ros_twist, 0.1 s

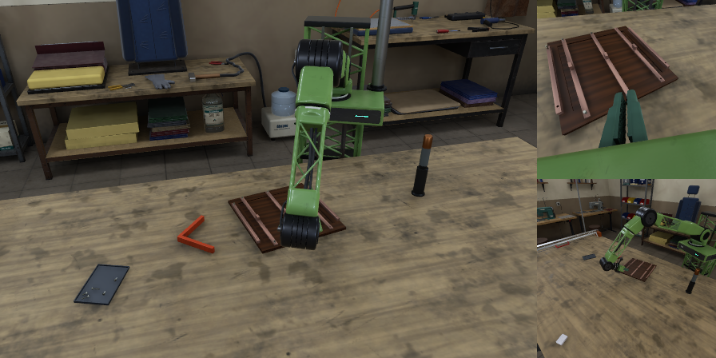R 842 -16 76, -84 -8 -53, -25 93 25, 6. Base. Camera 1938 111 874, -85 -18 -50, -20 98 -1

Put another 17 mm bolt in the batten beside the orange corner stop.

twist: {linear: {x: 0.006, y: -0.101, z: -0.015}, angular: {x: 0.74, y: -0.43, z: 0.90}}
gripper: {position: 0.000}
cmd_vel: {linear: {x: 0.000, y: 0.000}, angular: {z: 0.00}}
